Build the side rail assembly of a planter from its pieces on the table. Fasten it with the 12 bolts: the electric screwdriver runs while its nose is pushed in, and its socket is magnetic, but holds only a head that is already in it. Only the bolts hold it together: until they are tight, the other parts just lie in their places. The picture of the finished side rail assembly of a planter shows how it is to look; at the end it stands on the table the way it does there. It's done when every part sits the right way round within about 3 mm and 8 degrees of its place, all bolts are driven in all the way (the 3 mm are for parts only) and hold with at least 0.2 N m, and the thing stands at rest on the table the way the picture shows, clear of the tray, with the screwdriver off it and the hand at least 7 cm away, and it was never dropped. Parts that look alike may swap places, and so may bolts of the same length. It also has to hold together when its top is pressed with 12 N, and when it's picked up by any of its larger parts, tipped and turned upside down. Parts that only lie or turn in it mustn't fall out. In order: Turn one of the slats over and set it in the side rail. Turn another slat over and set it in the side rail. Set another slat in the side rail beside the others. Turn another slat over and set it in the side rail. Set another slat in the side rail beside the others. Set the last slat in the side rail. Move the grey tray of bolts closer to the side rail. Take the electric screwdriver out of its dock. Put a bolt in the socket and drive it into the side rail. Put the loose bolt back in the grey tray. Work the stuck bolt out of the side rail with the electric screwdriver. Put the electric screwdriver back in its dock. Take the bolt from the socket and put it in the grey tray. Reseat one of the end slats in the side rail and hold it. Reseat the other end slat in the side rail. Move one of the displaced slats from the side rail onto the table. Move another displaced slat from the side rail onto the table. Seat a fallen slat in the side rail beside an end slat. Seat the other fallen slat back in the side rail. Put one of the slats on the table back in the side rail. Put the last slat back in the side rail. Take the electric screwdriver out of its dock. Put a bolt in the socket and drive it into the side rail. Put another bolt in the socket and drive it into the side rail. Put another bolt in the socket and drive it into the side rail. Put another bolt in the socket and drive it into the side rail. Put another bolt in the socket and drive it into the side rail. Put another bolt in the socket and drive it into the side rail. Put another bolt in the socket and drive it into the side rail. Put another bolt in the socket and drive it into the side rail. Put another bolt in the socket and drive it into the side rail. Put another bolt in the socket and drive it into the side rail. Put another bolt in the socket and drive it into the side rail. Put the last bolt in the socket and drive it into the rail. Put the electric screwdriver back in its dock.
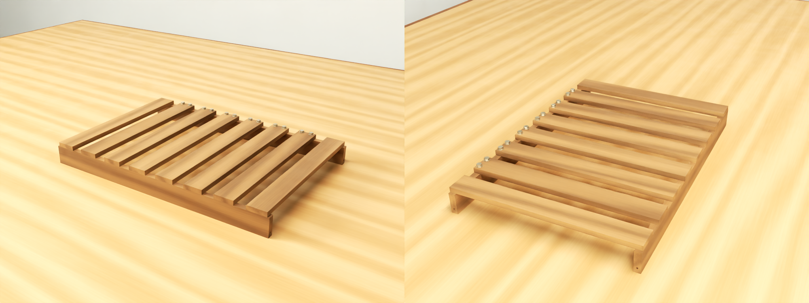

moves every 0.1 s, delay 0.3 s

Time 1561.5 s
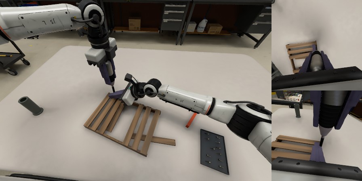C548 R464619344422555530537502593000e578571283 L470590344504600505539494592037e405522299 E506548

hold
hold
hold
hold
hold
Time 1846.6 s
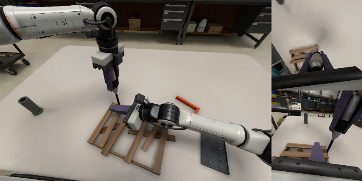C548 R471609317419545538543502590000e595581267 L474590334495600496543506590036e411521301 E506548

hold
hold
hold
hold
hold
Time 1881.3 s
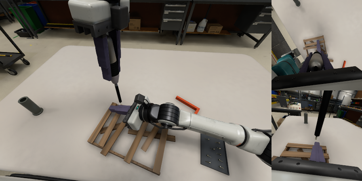C548 R471609317419545538543502590000e595581267 L482554312495600495543506590036e414499294 E506548

hold
hold
hold
hold
hold
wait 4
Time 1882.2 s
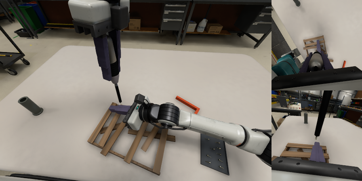C548 R471609317419545538543502590000e595581267 L482554312495600495543506590036e414499294 E506548

hold
hold
hold
hold
hold
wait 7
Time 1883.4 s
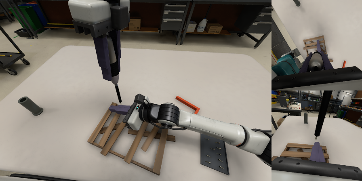C548 R471609317419545538543502590000e595581267 L482554312495600495543506590036e414499294 E506548

hold
hold
hold
hold
hold
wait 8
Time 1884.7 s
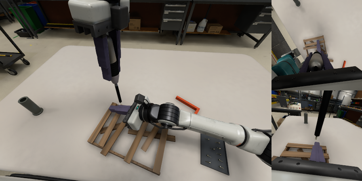C548 R471609317419545538543502590000e595581267 L482554312495600495543506590036e414499294 E506548

hold
hold
hold
hold
hold
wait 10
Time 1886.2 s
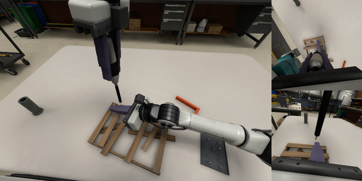C548 R471609317419545538543502590000e595581267 L482554312495600495543506590036e414499294 E506548

hold
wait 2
L499499500
L496499500500500499500
L491498501500500497500
L484497502500499494500
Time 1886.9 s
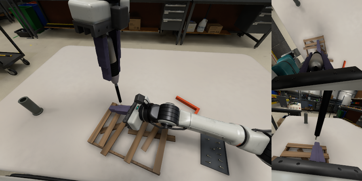C548 R471609317419545538543502590000e595581267 L482554312495600495543506590036e414499294 E506548

R499500500500500500516 L477497503500498491500
R496499501501499500500 L471497504500498490500
R491498501501498501500 L468497504500499489500
R484497502500497502500 L468497505500498489500
R478495503500496504500 L468496505500498489500
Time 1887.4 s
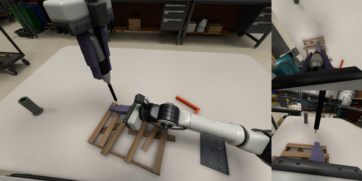C548 R470609317419545538543501590000e595581267 L473554313506600496542501591036e404502290 E506548

R474494504501494504500 L468496505499498489500
R472494503501494504500e483489518 L468495506499498489500
R471492503501494505500 L467496506500498489500
R470492503501494505500 L467496505500498489500
R470491503501494505500 L467495506500498489500
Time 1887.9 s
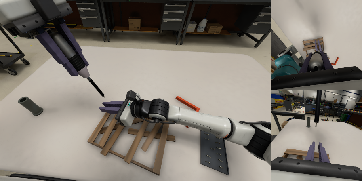C548 R459607319414540531535502594016e589580272 L456552316527596496538493592036e382513278 E506548

R470491503501494506500 L467495506499498489500
R471492503502494506500 L467496506499499489500
R471493502502495506500 L467496506500499489500
R472493503502495506500 L469496505500498489500
R473493505502495505500 L472496504499498490500
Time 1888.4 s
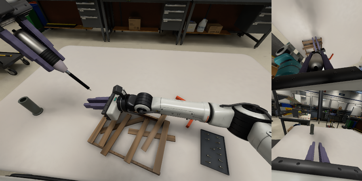C548 R442603320407530522524504597016e577571282 L438550319548588496532486594036e371523265 E506548

R476492506502496505500 L478500503499498492500
R477494502501496505500 L487504502500499494500
R483495502501497504500 L497508500500500497500
R489497501501498502500 L504512498500500499500
R495499501 L509513498
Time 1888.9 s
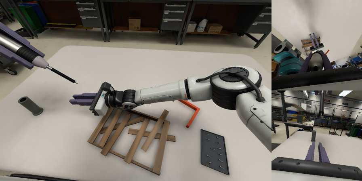C548 R429599322403520514515502599016e557548293 L424549321563578497527482595036e366528257 E506548

L509511499
L506508499
L503505499
hold
hold
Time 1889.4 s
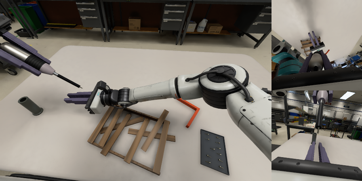C548 R423598323402516511512501599016e549546293 L426556321565576497526481595036e365530255 E506548

hold
hold
hold
hold
hold
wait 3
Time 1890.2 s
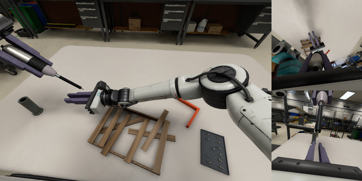C548 R423598323402516511512501599016e550546293 L426557321565576497526481595036e365531254 E506548

hold
hold
hold
hold
hold
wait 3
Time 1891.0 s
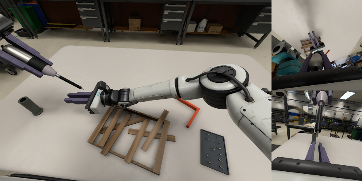C548 R423598323402516511512501599016e550546292 L426557321565576497526481595036e365531254 E506548

hold
hold
hold
hold
hold
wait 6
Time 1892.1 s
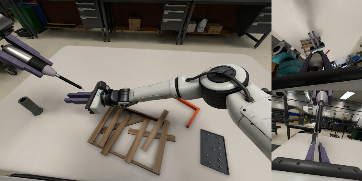C548 R423598323402516511512501599016e550546293 L426557321565576497526481595036e365531254 E506548

hold
hold
L500499500500500499500
hold
hold
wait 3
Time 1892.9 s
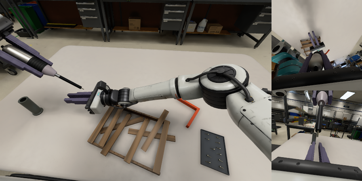C548 R423598323402516511512501599016e550546293 L426557321566575497526481595036e365531254 E506548

hold
hold
hold
hold
hold
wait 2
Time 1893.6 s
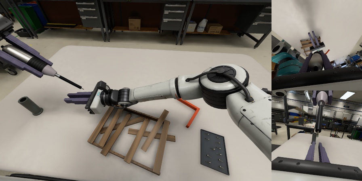C548 R423598323402516511512501599016e550546293 L426557321566575497526481595036e365531254 E506548

hold
hold
hold
hold
hold
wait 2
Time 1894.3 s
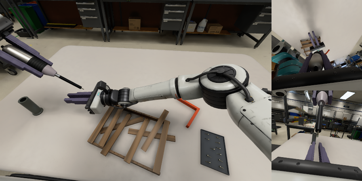C548 R423598323402516511512501599016e550546293 L426557321566575497526481595036e365531254 E506548

hold
hold
hold
hold
hold
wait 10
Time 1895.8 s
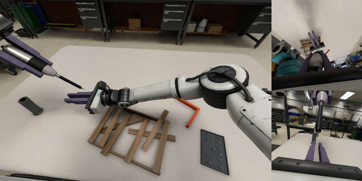C548 R423598323402516511512501599016e550546293 L426557321566575497526481595036e365531254 E506548

hold
hold
hold
hold
hold
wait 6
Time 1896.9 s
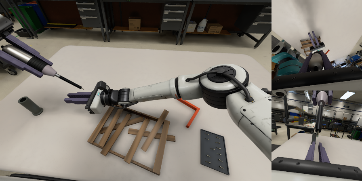C548 R423598323402516511512501599016e550546293 L426557321566575497526481595036e365531254 E506548

hold
hold
hold
hold
hold
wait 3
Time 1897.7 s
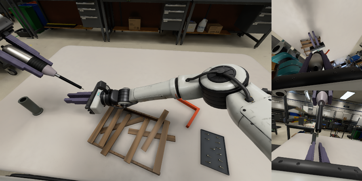C548 R423598323402516511512501599016e550546293 L426557321566575497526481595036e365531254 E506548

hold
hold
hold
hold
hold
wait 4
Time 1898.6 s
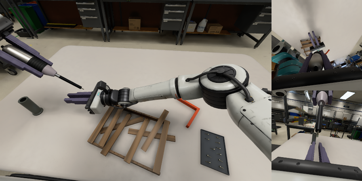C548 R423598323402516511512501599016e550546293 L426557321566575497526481595036e365531254 E506548

hold
hold
hold
hold
hold
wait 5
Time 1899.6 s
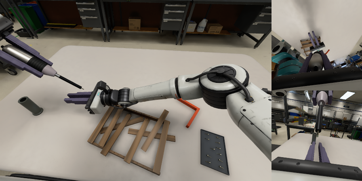C548 R423598323402516511512501599016e550546293 L426557321566575497526481595036e365531254 E506548

hold
hold
hold
hold
hold
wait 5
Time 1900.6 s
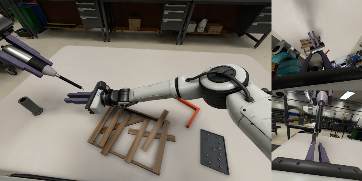C548 R423598323402516511512501599016e550546293 L426557321566575497526481595036e365531254 E506548

hold
hold
hold
hold
hold
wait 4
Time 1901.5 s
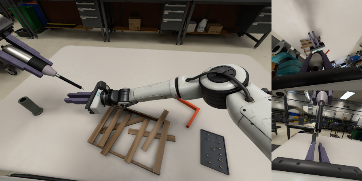C548 R423598323402516511512501599016e550546293 L426557321566575497526481595036e365531254 E506548

hold
hold
hold
hold
hold
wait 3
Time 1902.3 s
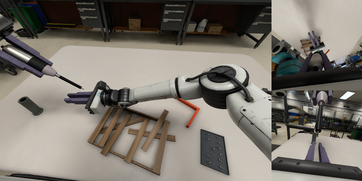C548 R423598323402516511512501599016e550546293 L426557321566575497526481595036e365531254 E506548

hold
hold
hold
hold
hold
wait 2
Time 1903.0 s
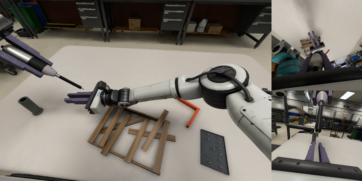C548 R423598323402516511512501599016e550546293 L426557321566575497526481595036e365531254 E506548

hold
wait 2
Re503506499
Re506512499
Re507514499
Re506513498
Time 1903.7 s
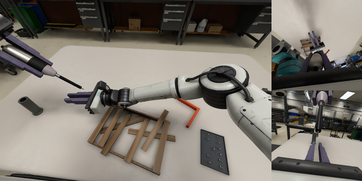C548 R423598323402516511512501599016e550546293 L426557321566575497526481595036e365531254 E506548

R502500500
R505501499499500498500
R510502498499500495500
R519502497499500491500
R527503496498501488500
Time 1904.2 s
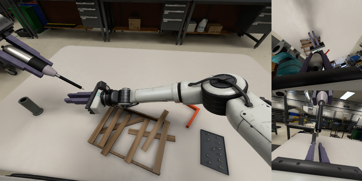C548 R423598323402516512512501599016e553552292 L426557321566575497526481595036e365531254 E506548

R531503495498501485500
R533504494498500484500 L500500500500500501500
R535504495498500484500e504445498 L499502500501500503500
R535504496497500484500 L499505501501500506500
R535503494497500484500 L498509502502500510500
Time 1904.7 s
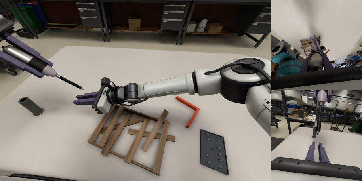C548 R435600321407534512514502599016e561540294 L426557321566575497526481595036e365531254 E506548

R534503494498501484500 L498513503502500513500
R531503495498501485500 L499514503502499513500
R523502497498501488500 L502514502502500512500
R511501498499500491500e477476484 L504514500501500508500
R502500499 L507513499500500504500e501498501
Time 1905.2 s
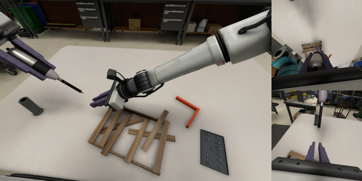C548 R454601318421560511515502599016e559509289 L426562322554584499528482594036e366530256 E506548

R493499501500500498500 L510513498
R489498502500500499500 L511511498
R488498502e487500498 L509511498
R490498502 L507507499
R493499501e497502500 L505504499
